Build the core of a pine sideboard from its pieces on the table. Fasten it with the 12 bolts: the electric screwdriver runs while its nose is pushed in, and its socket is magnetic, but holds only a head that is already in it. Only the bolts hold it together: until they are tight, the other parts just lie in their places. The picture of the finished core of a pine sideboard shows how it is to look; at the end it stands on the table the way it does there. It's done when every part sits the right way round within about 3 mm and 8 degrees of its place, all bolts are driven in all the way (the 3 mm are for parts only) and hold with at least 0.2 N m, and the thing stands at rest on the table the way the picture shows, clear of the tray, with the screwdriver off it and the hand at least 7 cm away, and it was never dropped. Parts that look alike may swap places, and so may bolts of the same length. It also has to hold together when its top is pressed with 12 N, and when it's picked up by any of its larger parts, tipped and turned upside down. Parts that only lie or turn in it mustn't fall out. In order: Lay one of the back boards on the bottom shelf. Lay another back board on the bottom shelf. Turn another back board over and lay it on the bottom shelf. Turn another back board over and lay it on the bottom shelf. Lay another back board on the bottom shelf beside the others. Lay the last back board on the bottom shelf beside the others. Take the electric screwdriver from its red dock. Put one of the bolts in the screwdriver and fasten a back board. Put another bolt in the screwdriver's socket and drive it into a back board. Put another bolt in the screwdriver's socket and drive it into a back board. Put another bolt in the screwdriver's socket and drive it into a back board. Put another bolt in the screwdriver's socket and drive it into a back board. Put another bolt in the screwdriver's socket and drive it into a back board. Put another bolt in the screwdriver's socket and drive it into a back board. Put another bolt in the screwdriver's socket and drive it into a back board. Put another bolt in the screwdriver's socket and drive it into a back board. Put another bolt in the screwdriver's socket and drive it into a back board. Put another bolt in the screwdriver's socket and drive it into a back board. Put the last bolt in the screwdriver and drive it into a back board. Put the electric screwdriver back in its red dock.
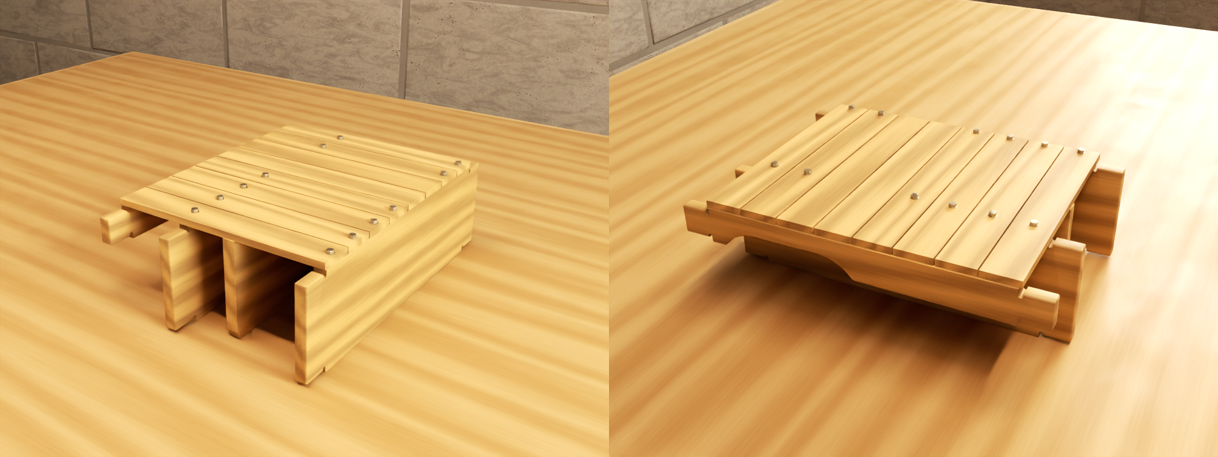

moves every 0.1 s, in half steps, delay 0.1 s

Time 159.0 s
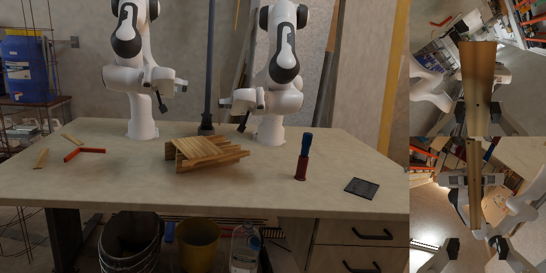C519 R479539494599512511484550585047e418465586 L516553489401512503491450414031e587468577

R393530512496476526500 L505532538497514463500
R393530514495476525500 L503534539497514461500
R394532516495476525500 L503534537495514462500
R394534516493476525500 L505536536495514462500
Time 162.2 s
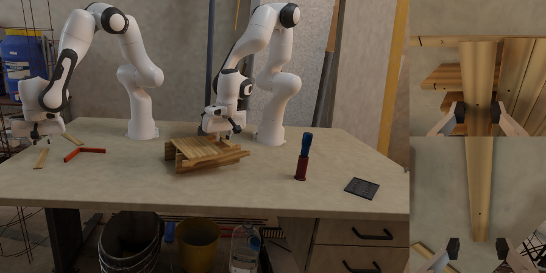C519 R322616529501600502407501463047e391480561 L524598520499600500411499455031e579467585

R496512501496498501500
hold
R500500500
hold
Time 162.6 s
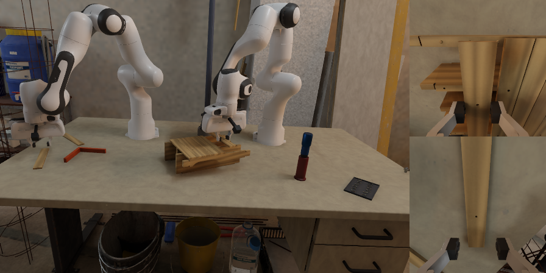C519 R321618530500600500407500462047e390481561 L524598520499600500411499455031e579467584

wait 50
R503504495 L495502497
R507512488 L488508495
R511524482 L486514494
R511532482500502500500 L488518493
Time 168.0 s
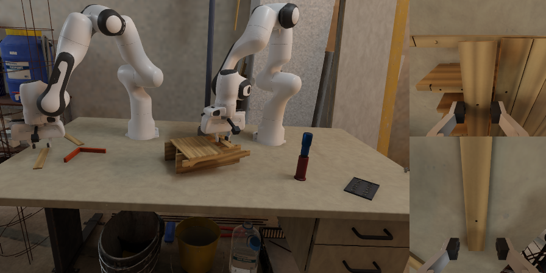C519 R323621527500600500407500462047e389483559 L522599519499600500411499454031e577468583

R507530488 L492518494
R503522495 L498514499
R500514500 L500508500
R500510500 L500504500
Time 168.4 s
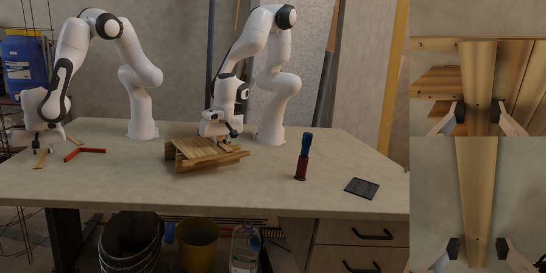C519 R323626526500600500407500463047e387486556 L521602518499600500411499455031e574470581

R500506500 L498502499
R500504500 L498502499
hold
hold
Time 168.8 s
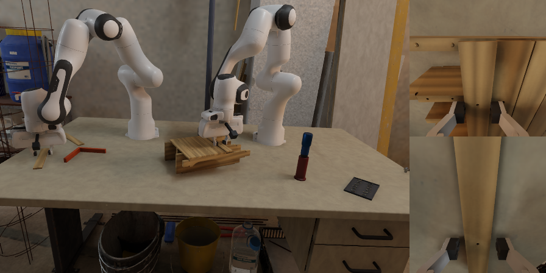C519 R323627526500600500407500463047e387487555 L521603518499600500411499455031e574470580

R500500500500500500460 L500500500500500500515
R500500500500500500460 L500500500500500500508
R500500500500500500460
R500500500500500500462
hold
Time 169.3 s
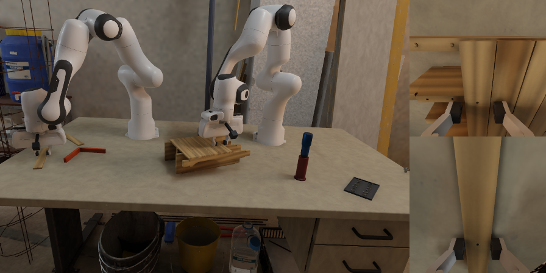C519 R323627526500600500407500463031e387487555 L521603518499600500411499455039e574470580

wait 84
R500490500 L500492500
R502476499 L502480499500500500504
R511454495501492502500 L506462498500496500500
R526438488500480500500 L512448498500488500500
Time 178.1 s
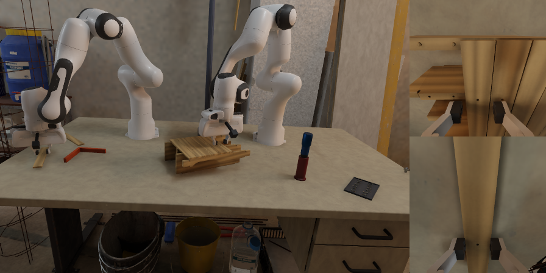C519 R324623526500600500407500463031e390483558 L521600518499600500411499454042e577468583

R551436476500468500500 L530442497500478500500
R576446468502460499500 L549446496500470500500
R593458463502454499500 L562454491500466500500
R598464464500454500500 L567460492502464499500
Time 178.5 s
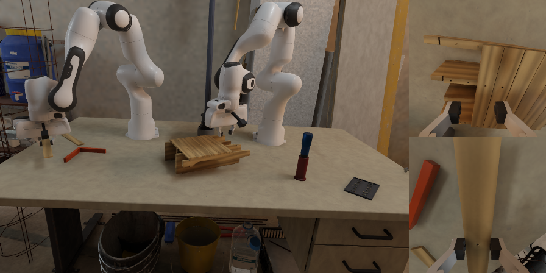C519 R336611520499600500420500440031e399474567 L529588517499600499421498439043e588464591

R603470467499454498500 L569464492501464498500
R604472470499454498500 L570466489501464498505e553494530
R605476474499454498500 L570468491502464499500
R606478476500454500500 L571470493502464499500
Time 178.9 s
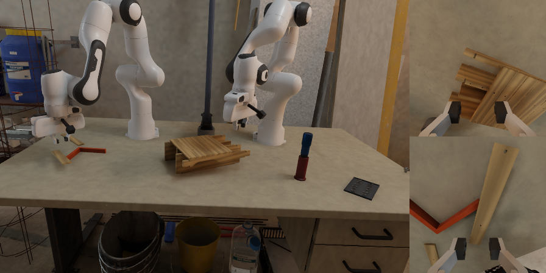C519 R358604514499600500445499417015e406468576 L544581515500600499440499420048e600463598

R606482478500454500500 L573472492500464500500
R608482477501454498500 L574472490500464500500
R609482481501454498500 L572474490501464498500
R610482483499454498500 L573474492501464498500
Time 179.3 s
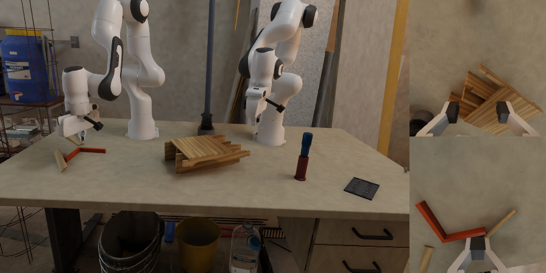C519 R381600509499600500477500403000e411466583 L559574514499600499464499407048e607463606

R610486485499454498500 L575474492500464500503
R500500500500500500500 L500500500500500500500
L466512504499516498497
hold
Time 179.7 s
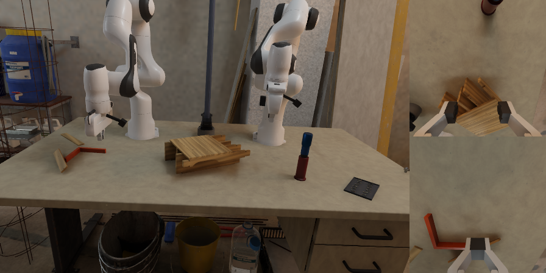C519 R390599508498600500490500400000e412465585 L565572513499600500475500403051e609463608

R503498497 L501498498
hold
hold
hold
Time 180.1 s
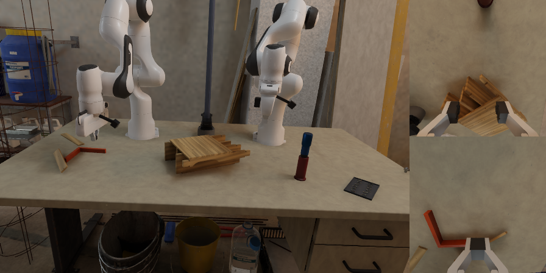C519 R390599508499600500490500401000e412465585 L565573513500600499474499403046e609463608

hold
L500500500
hold
R500500500
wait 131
R498500501500500500514
R492500500500504500507 L505496496502496499500
R482502503500508500515 L515492493502492499500
R467506508500516500500 L531488491500484500500
